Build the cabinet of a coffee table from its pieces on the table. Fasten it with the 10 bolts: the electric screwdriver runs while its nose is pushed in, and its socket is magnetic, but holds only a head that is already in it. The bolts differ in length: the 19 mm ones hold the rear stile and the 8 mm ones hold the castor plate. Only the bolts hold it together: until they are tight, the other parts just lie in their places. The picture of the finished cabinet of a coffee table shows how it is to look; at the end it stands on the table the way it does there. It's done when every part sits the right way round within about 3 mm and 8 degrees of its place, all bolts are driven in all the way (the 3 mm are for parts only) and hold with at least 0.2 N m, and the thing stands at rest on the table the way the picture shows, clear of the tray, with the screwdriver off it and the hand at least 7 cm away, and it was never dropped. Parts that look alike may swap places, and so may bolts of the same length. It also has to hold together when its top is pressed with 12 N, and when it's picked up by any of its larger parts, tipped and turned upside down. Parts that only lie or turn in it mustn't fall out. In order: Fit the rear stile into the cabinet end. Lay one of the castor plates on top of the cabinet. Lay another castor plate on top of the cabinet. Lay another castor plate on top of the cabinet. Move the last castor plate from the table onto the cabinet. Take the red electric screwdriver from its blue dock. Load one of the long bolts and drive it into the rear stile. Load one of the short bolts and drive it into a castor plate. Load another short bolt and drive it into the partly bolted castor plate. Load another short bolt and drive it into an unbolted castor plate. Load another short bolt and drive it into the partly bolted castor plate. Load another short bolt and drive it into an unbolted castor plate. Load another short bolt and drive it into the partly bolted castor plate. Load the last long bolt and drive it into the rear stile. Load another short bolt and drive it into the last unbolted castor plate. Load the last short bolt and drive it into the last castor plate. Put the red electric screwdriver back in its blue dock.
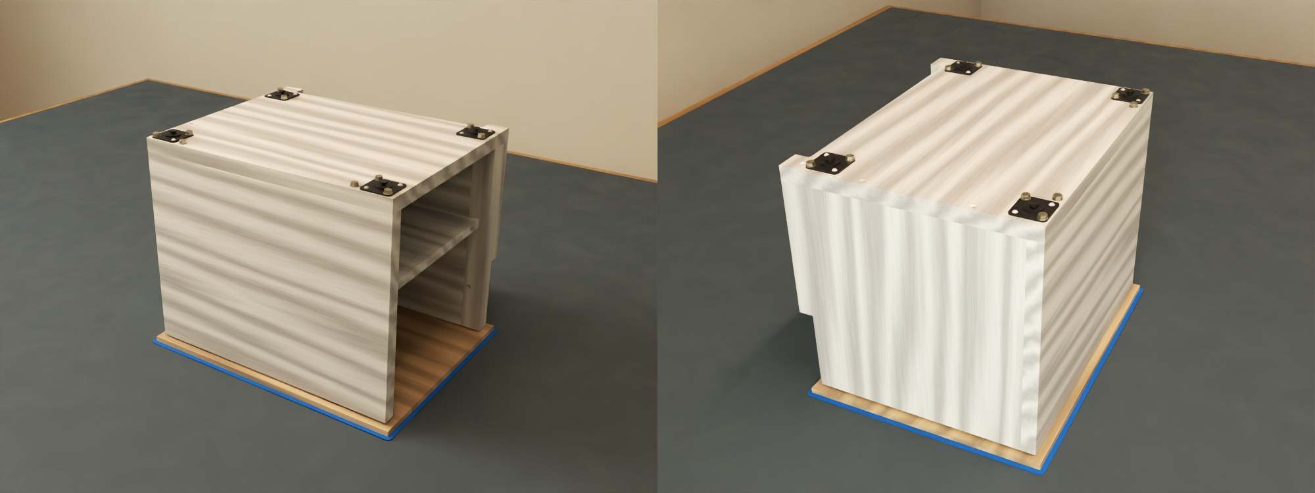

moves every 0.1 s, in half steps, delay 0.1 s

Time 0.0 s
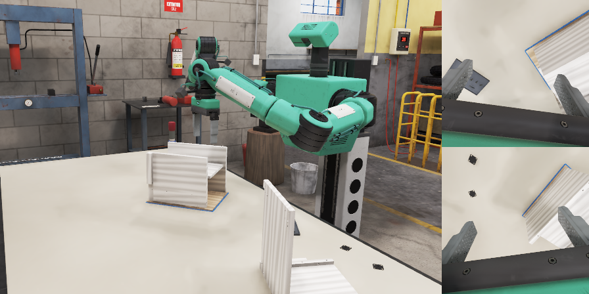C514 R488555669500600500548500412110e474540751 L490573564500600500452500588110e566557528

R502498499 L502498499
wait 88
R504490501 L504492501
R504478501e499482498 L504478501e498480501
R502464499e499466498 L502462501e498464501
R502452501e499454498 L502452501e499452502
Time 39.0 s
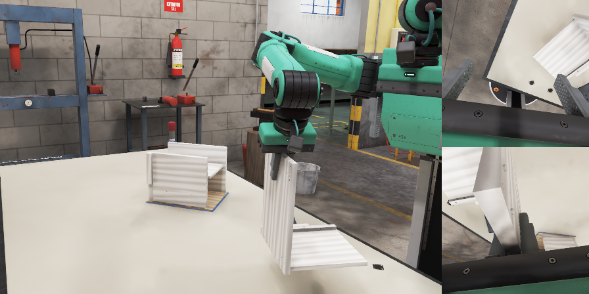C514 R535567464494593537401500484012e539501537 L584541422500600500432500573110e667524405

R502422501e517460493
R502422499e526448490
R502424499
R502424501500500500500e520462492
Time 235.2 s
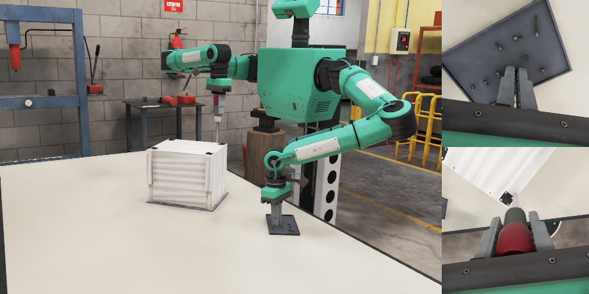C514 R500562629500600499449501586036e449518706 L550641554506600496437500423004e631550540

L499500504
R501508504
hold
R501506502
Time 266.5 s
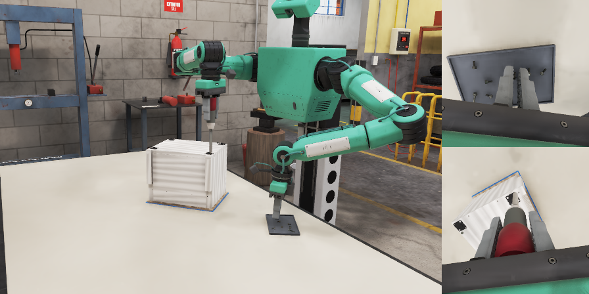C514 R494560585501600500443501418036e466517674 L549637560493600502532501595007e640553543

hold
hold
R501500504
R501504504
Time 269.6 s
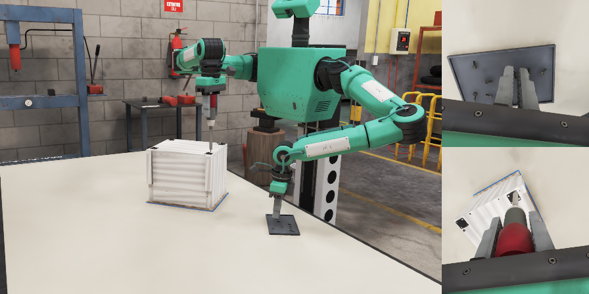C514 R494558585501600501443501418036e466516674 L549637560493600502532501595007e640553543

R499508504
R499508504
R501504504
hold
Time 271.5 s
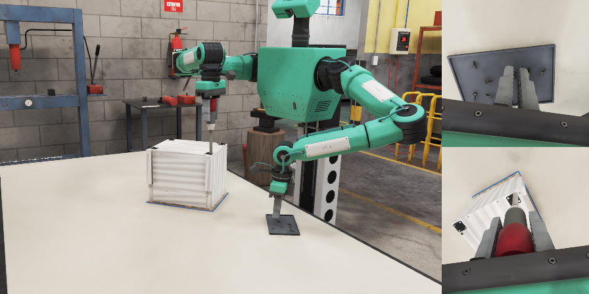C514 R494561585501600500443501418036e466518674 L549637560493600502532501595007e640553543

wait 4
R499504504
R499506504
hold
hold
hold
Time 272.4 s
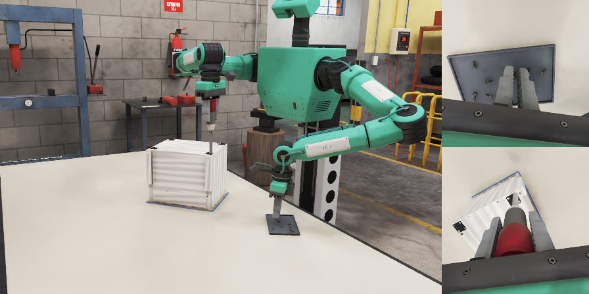C514 R494562586502600500443501418036e466518675 L549637560493600502532501595007e640553543

hold
R499504504
L501502502500498500500
R499506504 L501508502500494500500
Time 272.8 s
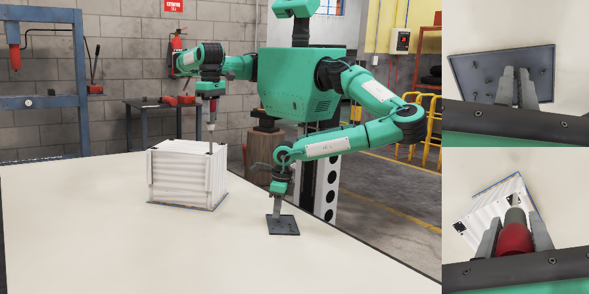C514 R494562585502600500443501418036e466518675 L549637560493600502532501595007e640553543

L501512502500494500500
L501514502500496500500e491502499
L501510502
L499506502
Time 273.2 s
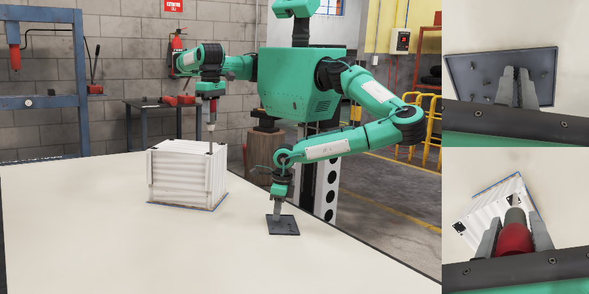C514 R494562586502600500443501418036e466519675 L550640560493600502528500596007e640554543

L501502502
R499506504 L501500502
L501498502498500501503
L501498502500500500503
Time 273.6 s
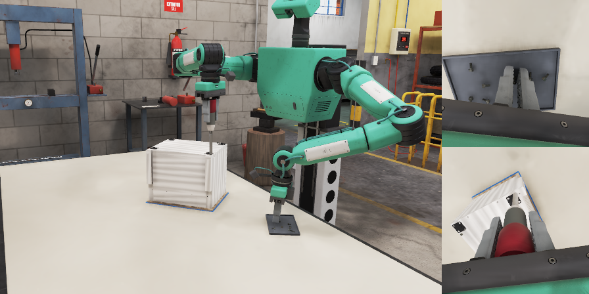C514 R494562586502600500444501417036e466519675 L550641560493600501528501596007e639554543

L501498502500500500503
L501498502500500500497
hold
R501506504
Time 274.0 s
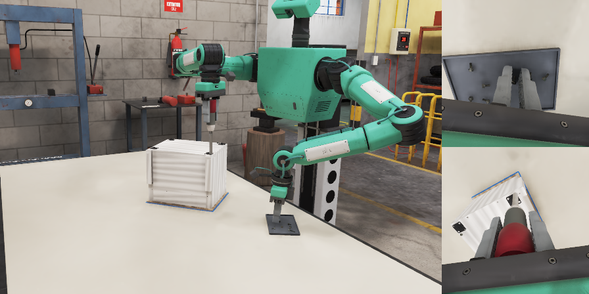C514 R494562586502600500443501418036e466519675 L550641560493600502528500596004e640554543

L502498501
L504498501
L504498501
hold
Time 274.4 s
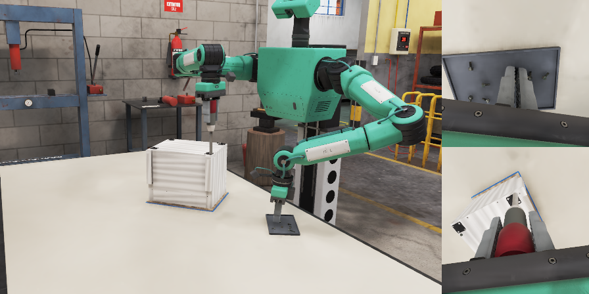C514 R494563586501600500443501418036e466519675 L550641560493600502528500596004e640554543

L502498501
R499506504 L502500501
hold
L499500502
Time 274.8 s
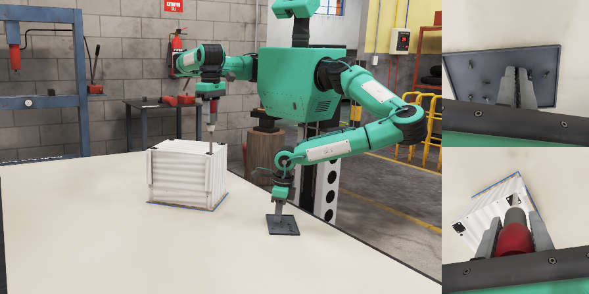C514 R494563586502600500443501418036e466519675 L551641559493600502528500596004e640554543

hold
hold
L501500502
hold
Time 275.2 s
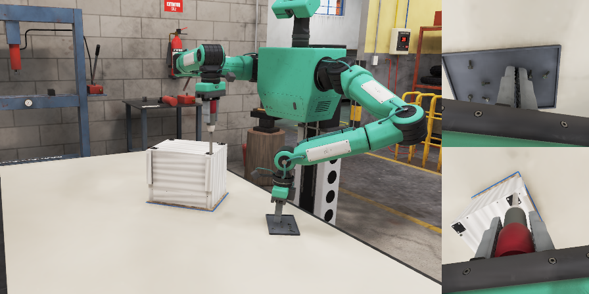C514 R494563586502600500443501418036e466519675 L551641559493600502528500596004e640554543

hold
R499506504
hold
hold
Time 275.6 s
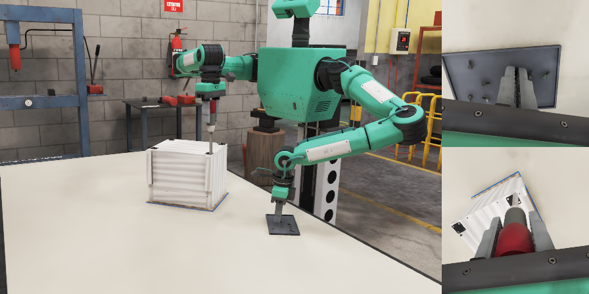C514 R494563586502600500443501418036e466519675 L551641559493600502528500596004e640554543

hold
hold
hold
hold
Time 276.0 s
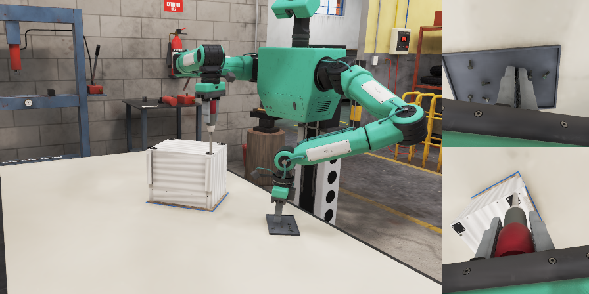C514 R494563586502600500444501417036e466519675 L551641559493600502528500596004e640554543

hold
hold
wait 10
R499502502 L501500502500500500495
R501494504
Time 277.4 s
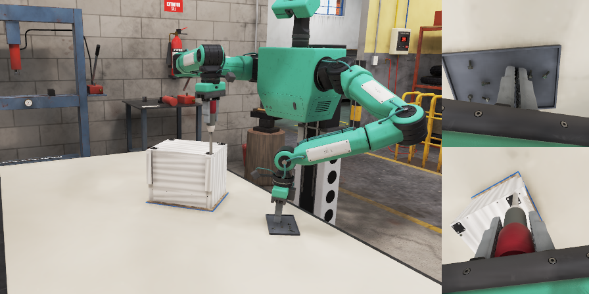C514 R494563586502600500444501417036e466519675 L551641559493600502528500596003e640554543

R501482504
R501468504
R501454504
R503462503
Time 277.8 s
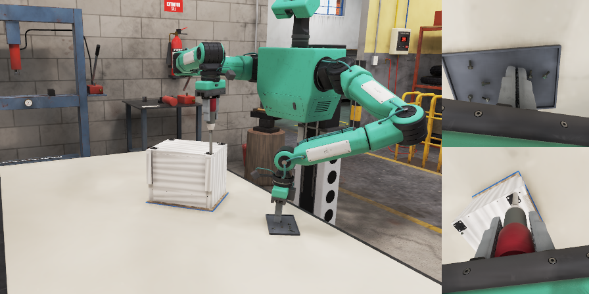C514 R494560586502600500443501418036e466517674 L550641559493600502528500596002e641554543

R501476504 L501498502
L501492502
R501494504 L501484502
R501496504 L501474502
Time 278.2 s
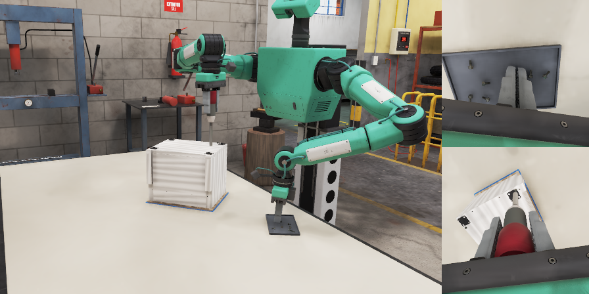C514 R494555586501600500443501418036e467514674 L551640559493600502528500596002e641553543

L499470502
L497476503
L497484503
hold
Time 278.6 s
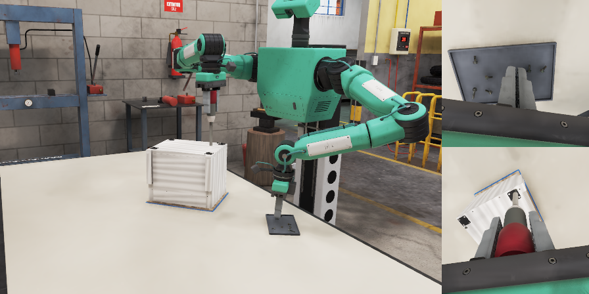C514 R494555586501600500443501418036e467514674 L550636559493600502528500596002e641552543

hold
hold
hold
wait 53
R504496507500496500500 L501492502500496500500
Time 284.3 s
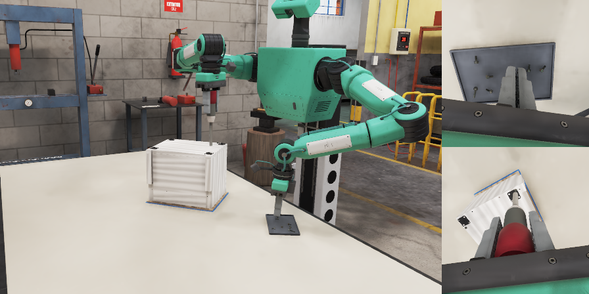C514 R494555586501600500443501418036e467514674 L550635559493600502528500596002e641552543

R511496515500488500500 L499482504502490501500
R521494529500474500500 L497466505509482503500
R532492543500460500500 L495450506514472506500
R547492557500446500500 L495430506521460506500
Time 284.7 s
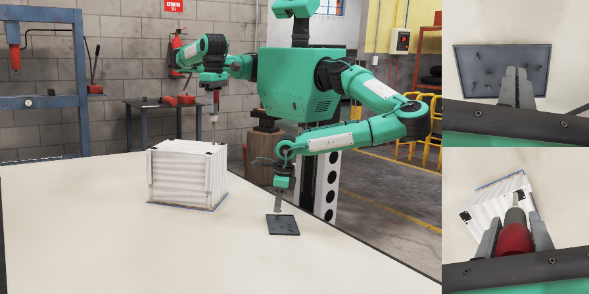C514 R498554591501600501460501409036e465514677 L549629559490599506515495599002e644549543

R558492568500434500500 L496414507527450506500
R564492572500426500500 L494408508533442507500
R563492575500424500500e487484525 L488412516537440503500
R557496568502430499500e489472524 L483424528540438500500e517478501
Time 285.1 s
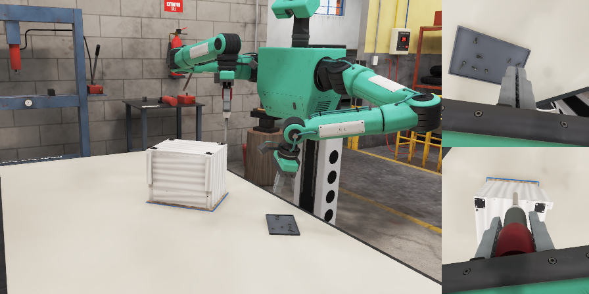C514 R511554605500600500511500401036e461514683 L548610561479595523475473593002e651543543

R545504557501444498500 L479438542544438499500
R531512541501460498500 L470454553547438496500
R519518528500476500500 L464470567550440491500
R509514514500488500500 L460478575553442488500
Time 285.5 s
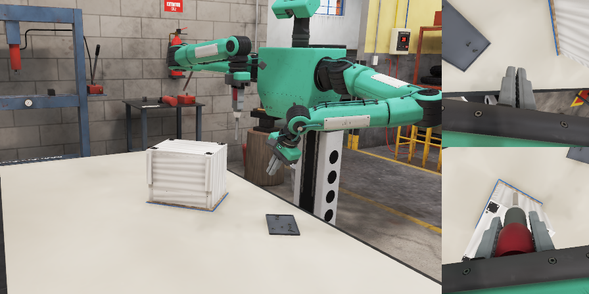C514 R518556614501600501540500408036e459513685 L543601570469586539442450564002e653541544

R504508507 L461484579554442486500
R501502504 L463488583557444482500
L463492583559448480500
R501498502 L463496583561452475500e472528498
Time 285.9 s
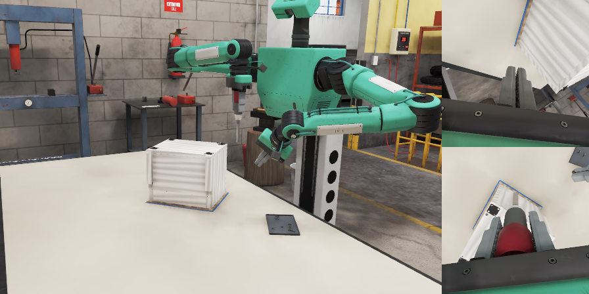C514 R519558615501600501543501410036e459514685 L533598588456568558417444504002e648547543

L461500583563456472500
L460496581563460472500
L462490581560464471500
L468484575556470472500
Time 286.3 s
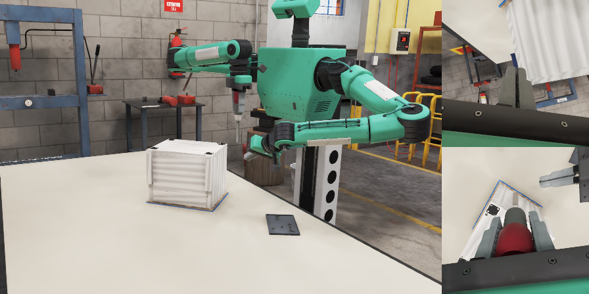C514 R518558615501600501543501410036e459515685 L525598603449550570414467461002e643553543

L474482560547476477500
L482482545536484483500
R501496504 L488486529522490489500
L495492516511494495500
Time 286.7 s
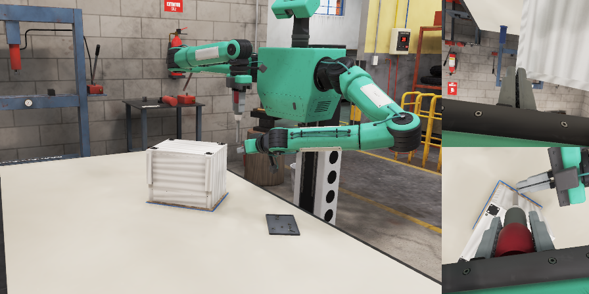C514 R519558615501600501543501410036e459515685 L520594615444534576419497441002e637560545

L498496507505498496500
hold
hold
hold
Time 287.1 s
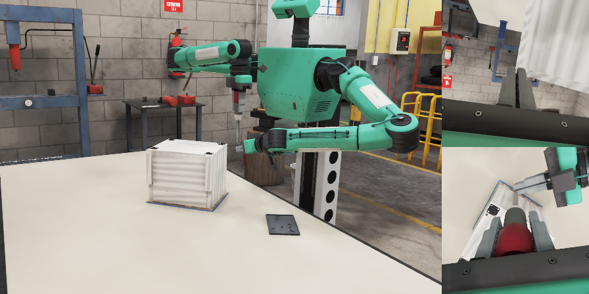C514 R519558615501600501543501410036e459514685 L519594616444533576419500441002e637560545

L501498504
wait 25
R501498504
R504504505
R506510506
R504512507
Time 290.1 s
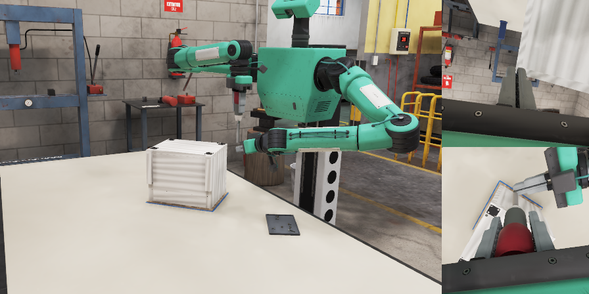C514 R519559615501600501543501410036e459515685 L519594616444533576419500441002e637560545

R502510506
R499506504
R501504504500504500500 L501498502
R501502504500524500500
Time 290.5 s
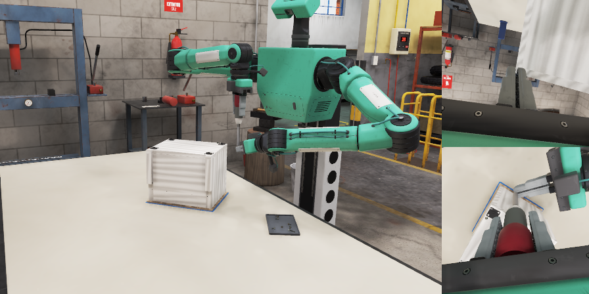C514 R519561616501600501542500409036e458517686 L519594616444534576419500441002e637560545

R501500504501544502500
R501500504501558502500
R501500504501564502500e501488502
R499498504500564500500
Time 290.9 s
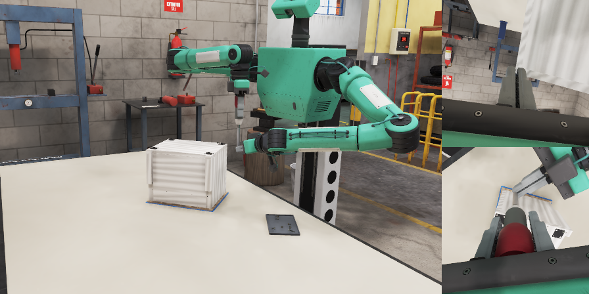C514 R519562616500600501504501400036e459515686 L519594616444534576419500441002e637561545

R499496504500566500500
R499496504501566502500
R501498504502564501500
R501498502502564499500
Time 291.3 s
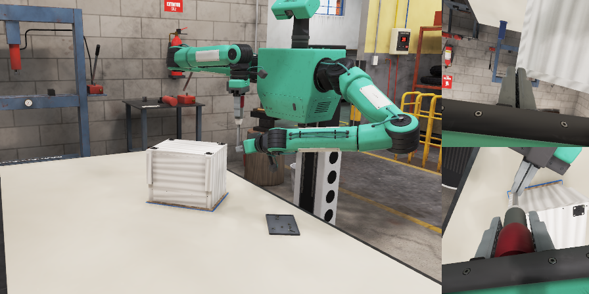C514 R519562616501600501457501410036e459513686 L519594616444533576419500441001e637561544

R501496502500566500500
R501496504501566502500
R501496504501558502500
R501498504500526500500
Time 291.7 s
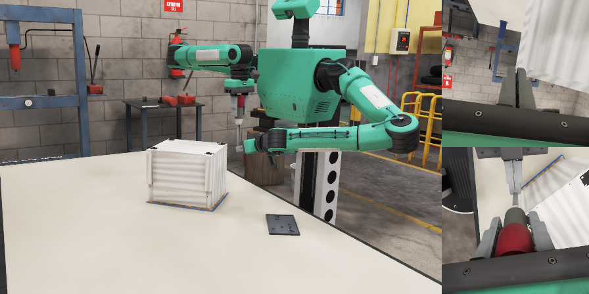C514 R519562616501600501421501439036e459511686 L519594616444533576419500441001e637561544

R499498504500494500500
R499498504500486500500
hold
hold
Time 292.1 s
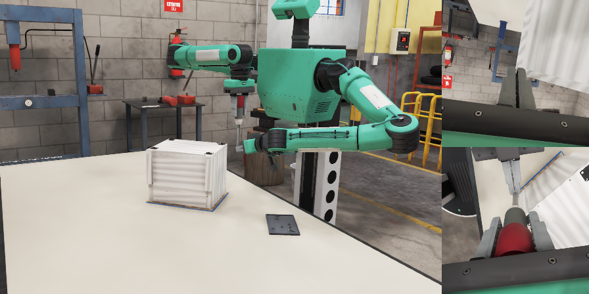C514 R519562616501600500423501436036e459512687 L519594616444533576419500441001e637561544

R501496502
hold
hold
hold
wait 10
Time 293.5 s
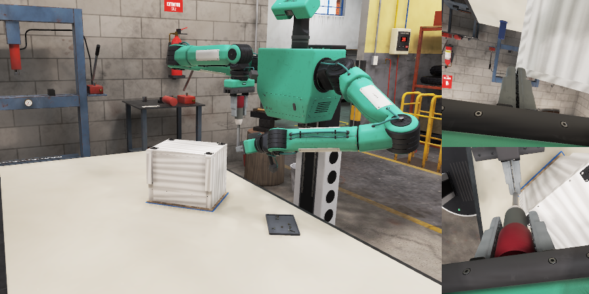C514 R519562615501600501423501436036e459512686 L519594616444533576419500441001e637561544

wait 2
L501498504498500501514
L501498504498500501509
hold
R501492504 L504498499
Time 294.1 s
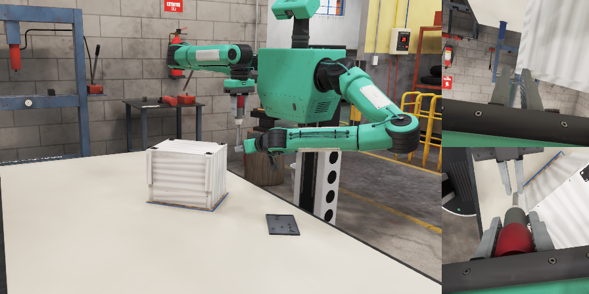C514 R519562615501600501423501436036e459511686 L519594616444534576419499441010e637561544

R499486504 L506498492e504492501
R494478500500502500500 L512502484495502504500
R487474491500506500500 L518506476487506506500
R475472480500512500500 L522514468474510512500
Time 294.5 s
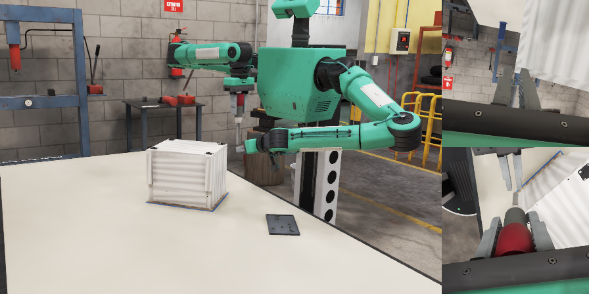C514 R518559615501600501422501437036e459509686 L521594613444535575419496442010e640558545

R464470471498518501500 L525522459461516516500
R448474459498524501500 L528530456450524522500
R435480451498528501500 L528536454442530524500
R432486448500530500500 L527538452437536526500
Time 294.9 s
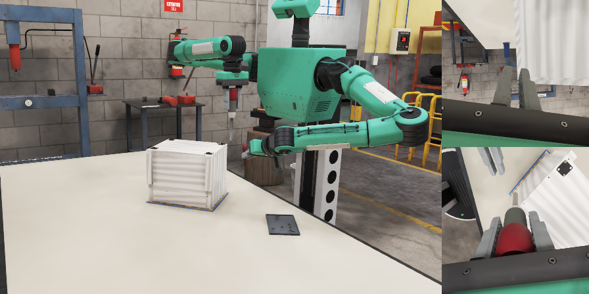C514 R509554607501600500414501450036e460507686 L527600604449550570414470459010e644554544

R432488448498532501500 L527540452434540524500
R440496454499528502500 L527540452437544521500
R449502463499522502500 L529538451439548519500
R465508473498516501500 L529538451440550516500e494484494
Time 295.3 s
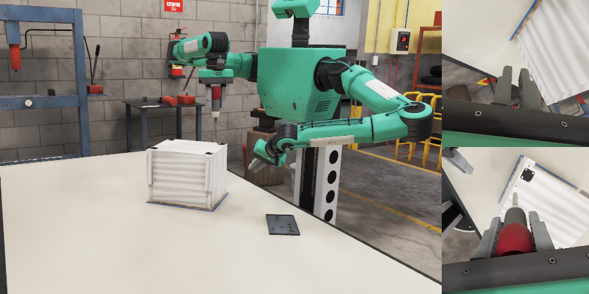C514 R496553597501600500406501467036e461507683 L532608594457570557415447499010e645551544

R479510486498510501500 L527538452441554512500
R490510495 L527538452444558509500
R496508501 L528540454447560504500
R501504502 L529540451448562501500
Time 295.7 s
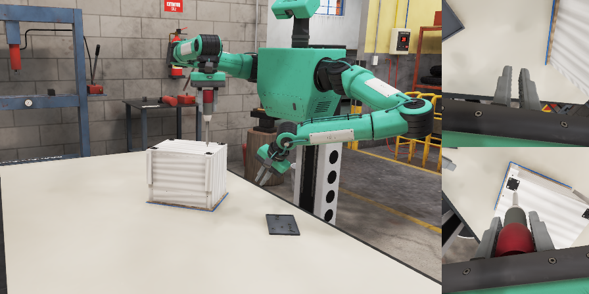C514 R491555592500600500403500475036e462509681 L538616583468587538431451554010e644549543

L529538451451564498500
L530538453456562494500
L528536456460560491500
L524536461465552490500
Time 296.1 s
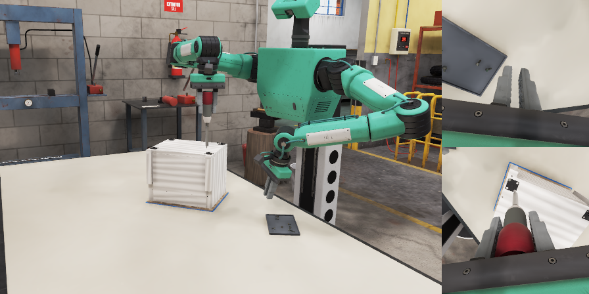C514 R491556592500600500403500475036e462509681 L545626571484598514471482594010e641549542

L518538469472542492500e478504496
L511534480483530493500
L505528490490518495500
R501496504 L503520497
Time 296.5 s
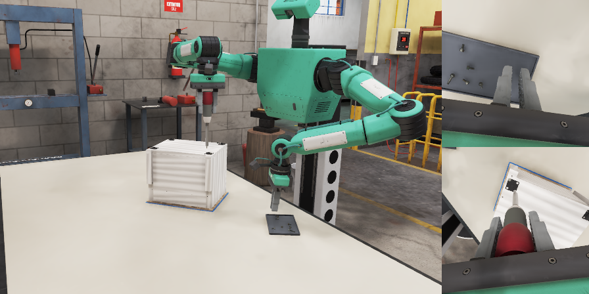C514 R491556592500600500403500475036e462509681 L548634565492600501497498600010e638550541

L502512501
L501504504
hold
hold
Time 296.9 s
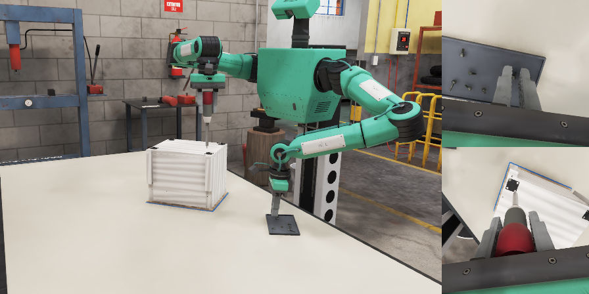C514 R491556592500600500403500475036e462509681 L549637564493600500500500600010e637551541

L501498502
hold
hold
hold
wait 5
